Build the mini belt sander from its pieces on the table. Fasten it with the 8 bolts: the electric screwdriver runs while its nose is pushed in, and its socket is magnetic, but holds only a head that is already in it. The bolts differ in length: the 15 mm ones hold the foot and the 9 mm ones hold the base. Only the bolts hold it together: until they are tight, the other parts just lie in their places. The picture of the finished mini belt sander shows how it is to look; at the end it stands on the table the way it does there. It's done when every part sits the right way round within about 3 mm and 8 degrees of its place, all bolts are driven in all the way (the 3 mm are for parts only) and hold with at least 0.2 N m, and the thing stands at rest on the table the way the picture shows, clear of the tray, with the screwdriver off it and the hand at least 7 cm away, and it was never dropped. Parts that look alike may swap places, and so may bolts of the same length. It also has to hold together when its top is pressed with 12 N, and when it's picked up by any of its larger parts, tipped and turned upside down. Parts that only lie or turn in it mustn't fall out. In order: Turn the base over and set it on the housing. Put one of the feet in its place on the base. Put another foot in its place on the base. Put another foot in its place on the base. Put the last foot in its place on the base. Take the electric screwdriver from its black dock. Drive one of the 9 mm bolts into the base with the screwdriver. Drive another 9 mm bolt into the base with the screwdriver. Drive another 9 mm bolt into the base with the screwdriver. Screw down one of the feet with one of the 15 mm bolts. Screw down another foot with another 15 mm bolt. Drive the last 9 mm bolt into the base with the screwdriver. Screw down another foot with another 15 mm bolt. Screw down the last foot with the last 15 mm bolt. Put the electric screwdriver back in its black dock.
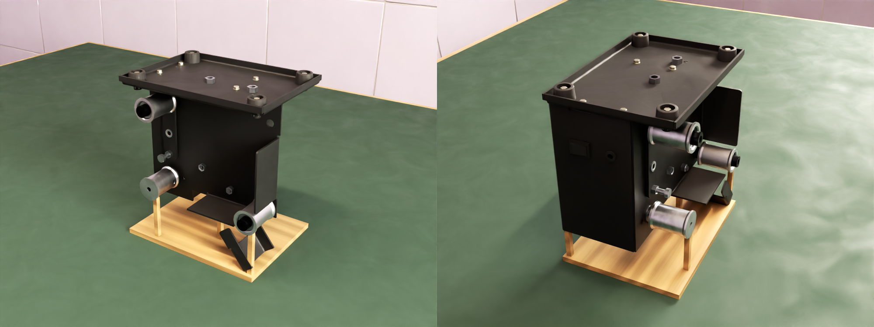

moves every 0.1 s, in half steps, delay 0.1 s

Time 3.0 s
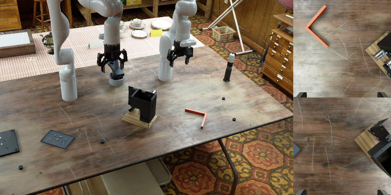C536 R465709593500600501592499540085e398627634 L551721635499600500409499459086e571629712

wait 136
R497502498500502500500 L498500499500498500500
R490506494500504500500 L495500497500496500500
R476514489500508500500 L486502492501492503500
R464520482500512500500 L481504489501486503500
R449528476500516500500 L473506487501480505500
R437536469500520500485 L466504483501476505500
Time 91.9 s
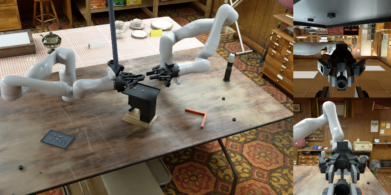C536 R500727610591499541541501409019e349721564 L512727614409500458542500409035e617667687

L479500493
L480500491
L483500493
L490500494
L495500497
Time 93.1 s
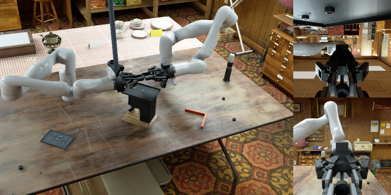C536 R500727610591499541541501409019e349721564 L507727612409500458542500409023e616668684

hold
hold
hold
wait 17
R500500500500500500515
hold
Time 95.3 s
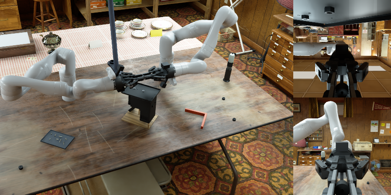C536 R500727610591499541541501409019e349721564 L507727612409500458542500409017e616668684

hold
hold
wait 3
R497500498
R490500497
R482500492 L502500501501500498500
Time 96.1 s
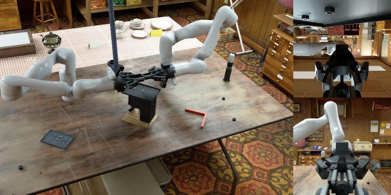C536 R500727610591499541541501409034e348720565 L507727612409500458542500409017e616668684

R476502489499500502500 L502502501502500497500
R463506479500500504500 L504504500503500490500
R454512472498500508500 L506506501506500485500
R442518460496500511500 L508506502510500478500
R435522456494500515500 L511508501512500475500
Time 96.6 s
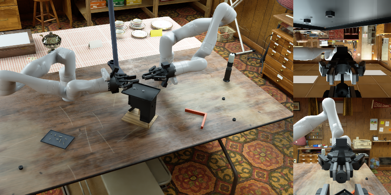C536 R491729605592503540540501408034e338712572 L508728613410508458542500409017e610659688

R426528449491500520500e457402556 L512510502513500468500
R420532443489498524500 L512512502515500465500
R416536441489498528500 L511514504516500463500
R414540442489498528500 L513512505516500463500
R415540443489500528500 L515514506516500463500
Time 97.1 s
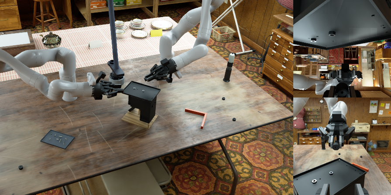C536 R470737591589524539540502408034e329688586 L511731613417539461542499409017e589640697

R414542437488500530500 L516512504517502462500
R416540438488498530500 L514514503517502462500e402458518
R413538434488498530500 L516512504517500462500e398464513
R414540437488500530500 L515512506516500463500e405472510
R414542437488500530500 L516512504515500462500e415480507
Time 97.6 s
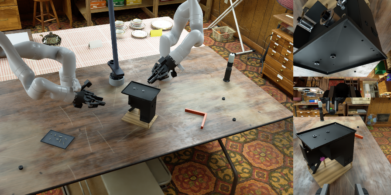C536 R448747575580549535539502408034e330674595 L515734615434569470541500409017e565630701

R416542438488500530500 L513514505517500462500e426486501
R417542436488498530500 L513512505517500462500e433492496
R417542436488498530500 L515512506517500462500
R414544437488500530500 L515512506517500462500e455500486
R414542437488500530500 L515512506517500462500
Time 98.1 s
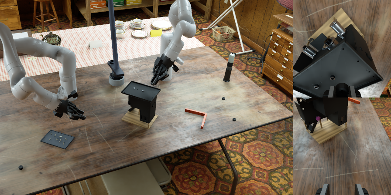C536 R425758559565571528538501408034e334669596 L520737616460590481541499409017e549628700

R413542439488500530500 L516514504517502462500
R415540440488500530500 L516516504515502465500
R415540440488500530500 L511514504514500467500
R416538441488500530500 L510510506513500473500
R414538437486500529500 L507510504510502478500
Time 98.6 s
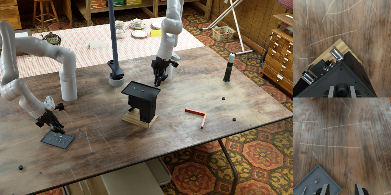C536 R402769543545587520538501407034e339667594 L524739617489599494541498409017e542630693

R417536436486500529500 L505510503509502484500
R415538435486500529500 L503506502506500490500
R415538435488500530500
R415540435488500530500 L499502502501500498500
R422538439487500527500
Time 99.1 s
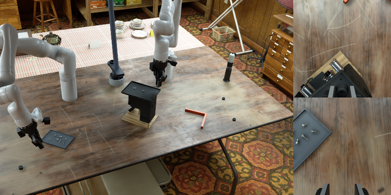C536 R379778527522597509537501407034e344669588 L525740618500600499541499409017e539631690

R429536443488500525500
R439528454490500522500
R452522463492500518500
R466516474493500512500
R483512481495500509500
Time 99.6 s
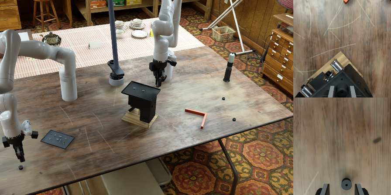C536 R363785515504600501537500407034e347672584 L525740618500600499541499409017e539631690

R490506490
hold
hold
R502500501
hold
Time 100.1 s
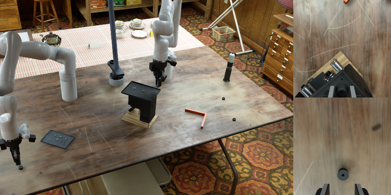C536 R361786513501600500537499407034e348672583 L525740618500600499541499409017e539631690

hold
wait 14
L500504500
L500510500
L502518501
L502522501
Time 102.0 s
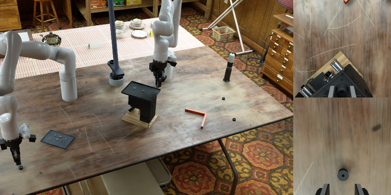C536 R361787513501600500537499407034e348672583 L525742618500600499541499409017e539631689

L501522503
L499520502
L500514500
L498510499
L498508499
